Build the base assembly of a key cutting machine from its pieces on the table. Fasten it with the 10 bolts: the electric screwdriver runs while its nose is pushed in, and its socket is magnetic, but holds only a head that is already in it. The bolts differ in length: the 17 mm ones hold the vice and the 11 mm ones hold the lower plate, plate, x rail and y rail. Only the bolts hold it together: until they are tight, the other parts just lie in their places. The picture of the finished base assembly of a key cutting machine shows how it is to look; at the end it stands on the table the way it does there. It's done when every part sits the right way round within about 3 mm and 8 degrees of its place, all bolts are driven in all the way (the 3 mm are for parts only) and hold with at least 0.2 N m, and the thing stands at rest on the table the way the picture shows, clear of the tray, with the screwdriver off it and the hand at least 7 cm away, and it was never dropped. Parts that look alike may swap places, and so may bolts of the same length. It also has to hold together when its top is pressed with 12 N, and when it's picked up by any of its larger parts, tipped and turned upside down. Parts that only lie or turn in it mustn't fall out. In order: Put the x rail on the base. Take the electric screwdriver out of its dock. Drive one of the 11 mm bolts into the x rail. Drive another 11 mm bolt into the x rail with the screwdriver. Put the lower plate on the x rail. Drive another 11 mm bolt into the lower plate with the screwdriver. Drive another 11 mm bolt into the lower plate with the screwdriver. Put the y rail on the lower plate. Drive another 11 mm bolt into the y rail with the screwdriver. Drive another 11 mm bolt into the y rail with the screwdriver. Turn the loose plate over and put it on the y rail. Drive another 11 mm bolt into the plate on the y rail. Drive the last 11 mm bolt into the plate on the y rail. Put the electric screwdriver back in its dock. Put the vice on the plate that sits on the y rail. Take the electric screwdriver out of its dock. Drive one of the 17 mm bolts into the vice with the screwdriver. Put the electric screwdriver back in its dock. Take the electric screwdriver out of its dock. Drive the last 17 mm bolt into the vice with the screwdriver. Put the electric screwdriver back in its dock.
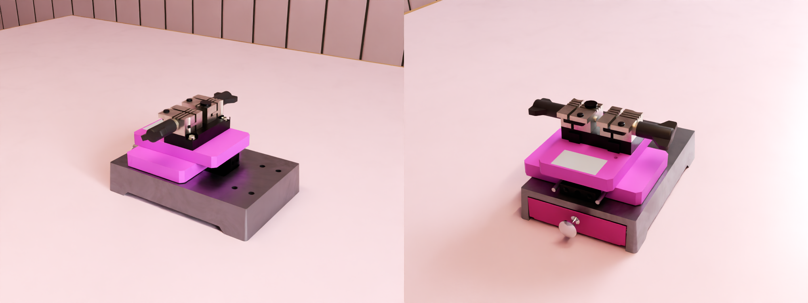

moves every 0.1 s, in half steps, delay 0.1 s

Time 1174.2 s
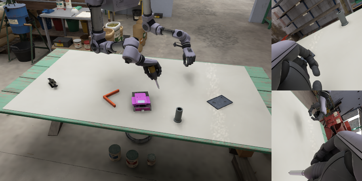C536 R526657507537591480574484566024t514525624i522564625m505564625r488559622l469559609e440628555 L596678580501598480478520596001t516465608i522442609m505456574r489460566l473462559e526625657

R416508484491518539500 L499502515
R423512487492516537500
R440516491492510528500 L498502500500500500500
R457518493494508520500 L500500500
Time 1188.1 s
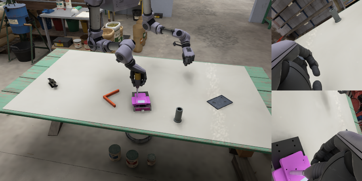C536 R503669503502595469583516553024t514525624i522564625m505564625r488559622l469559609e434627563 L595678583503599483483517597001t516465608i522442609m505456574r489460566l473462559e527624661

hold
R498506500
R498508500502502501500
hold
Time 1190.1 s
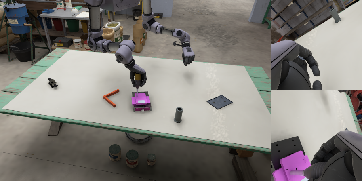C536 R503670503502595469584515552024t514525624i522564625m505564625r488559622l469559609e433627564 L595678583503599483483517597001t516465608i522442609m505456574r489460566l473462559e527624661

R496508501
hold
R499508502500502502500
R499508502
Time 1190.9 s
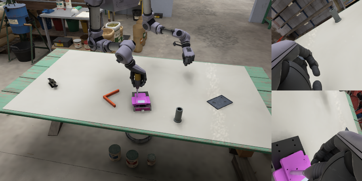C536 R503670503501595469585516551024t514525624i522564625m505564625r488559622l469559609e434626564 L595678583503599483483517597001t516465608i522442609m505456574r489460566l473462559e527624661

hold
R497510503500502500500
hold
hold
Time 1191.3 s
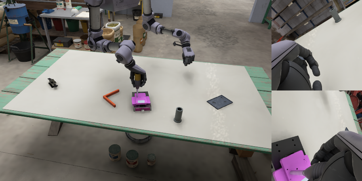C536 R503670503502595469585515551024t514525624i522564625m505564625r488559622l469559609e433626564 L595678583503599483483517597001t516465608i522442609m505456574r489460566l473462559e527624661

R498506500
R498508500t507538485i499481493
R500498500500500500500t510539484i499482493
hold
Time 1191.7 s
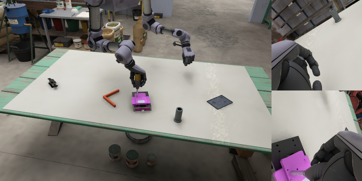C536 R503670503502595469585515551024t513525624i522563625m505564625r488559622l469559609e433626564 L595678583503599483483517597001t516465608i522442609m505456574r489460566l473462559e527624661

Ri499481493
Ri499481493
Ri499481493
Ri499481493
Ri499481493
Ri499481493
R498500500500496500500
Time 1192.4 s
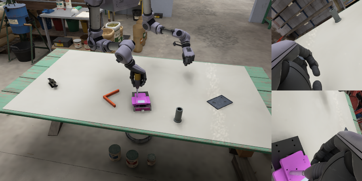C536 R503670503502595469585515551024t514525624i522564625m505564625r488559622l469559609e433626564 L595678583503599483483517597001t516465608i522442609m505456574r489460566l473462559e527624661

R498496500500492500500
R498496500500492500500
R500492500
R500490500500496500500t505538484
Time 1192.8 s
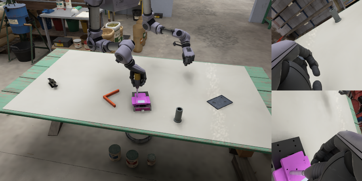C536 R503669503503595468582515555024t515525624i522564625m505564625r488559622l469559609e433627563 L595678583503599483483517597001t516465608i522442609m505456574r489460566l473462559e527624661

R500490502i499480492
R500492502500504502500i499480492
R500494502502508501500
R500496500500500500500
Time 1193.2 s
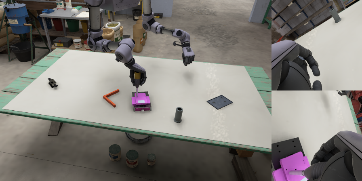C536 R503668503503595469583515554024t515525624i522564625m505564625r488559622l469559609e433627563 L595678583503599483483517597001t516465608i522442609m505456574r489460566l473462559e527624661

R498496499500494500500
R500494500500502500500
R502492500
R502494501500500500500
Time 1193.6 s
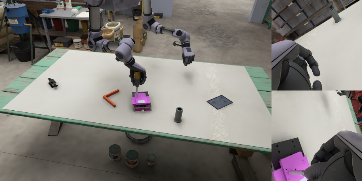C536 R503667503503595469583515553024t515525624i522564625m505564625r488559622l469559609e433627563 L595678583503599483483517597001t516465608i522442609m505456574r489460566l473462559e527624661

R500492498500496500500
R500486498
R501478498
R502472500500502502500
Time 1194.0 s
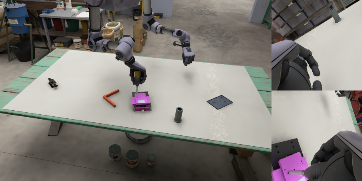C536 R503665503503595469582515555024t515525624i522564625m505564625r488559622l469559609e433627563 L595678583503599483483517597001t516465608i522442609m505456574r489460566l473462559e527624661

R502470500
R501474498
R501482498502500501500
hold
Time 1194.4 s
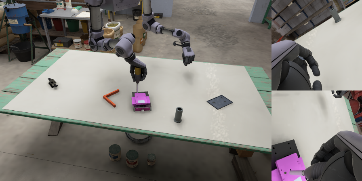C536 R503659503502595469583516554024t515525624i522564625m505564625r488559622l469559609e436627562 L595678583503599483483517597001t516465608i522442609m505456574r489460566l473462559e527624661

R500496500
hold
hold
hold
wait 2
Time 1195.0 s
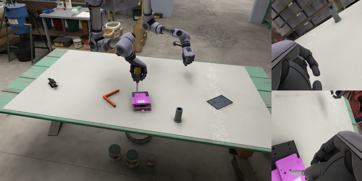C536 R503659503502595470582516554024t515525624i522564625m505564625r488559622l469559609e436627561 L595678583503599483483517597001t516465608i522442609m505456574r489460566l473462559e527624661

hold
hold
hold
hold
hold
hold
hold
hold
hold
hold
hold
Rt504538484
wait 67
Ri499480492
Ri499480492
Ri499480492
hold
hold
hold
hold
hold
hold
hold
hold
Ri499480492
Ri499480492
Ri499480492
Ri499480492
Ri499480492
Ri499480492
Ri499480492
Ri499480492
Ri499480492
Ri499480492m499485494
Ri499480492m499485494
Ri499480492
Ri499480492m499485493
Ri499480492m499485493
Ri499480492m499485493
Rm499485493
Rm499485493
Rm499485493
Rm499485493
Rm499485493
Rm499485493
Rm499485493
Rm499485493
Rm499485493
Rm499485493
Rm499485493
Rm499485493
Rm499485493
Rm499485493
Rm499485493
Rm499485493 B500500499
Rm499485493 B503502493
Rm499485493 B507505481
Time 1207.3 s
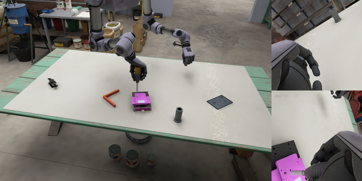C536 R503659503501595470583516554024t514525624i522564625m505564625r488559622l469559609e436627561 L595678583503599483483517597001t516465608i522442609m505456574r489460566l473462559e527624660

Rm499485493 B511509468
Rm499485493 B516512456
Rm499485493 B520515446
R501498498m499485493 B523517436
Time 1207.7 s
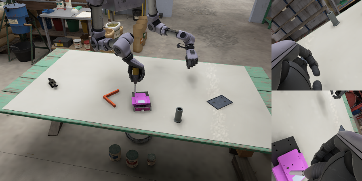C536 R499659500498595470588516545024t514525624i522564625m505564625r488559622l469559609e438627564 L600678570501599483494517598001t516465608i522442609m505456574r489460566l473462559e537624655

Rm499485493 B525519430
Rm499485493 B527520425
Rm499485493 B528520423
Rm499485493 B528520423
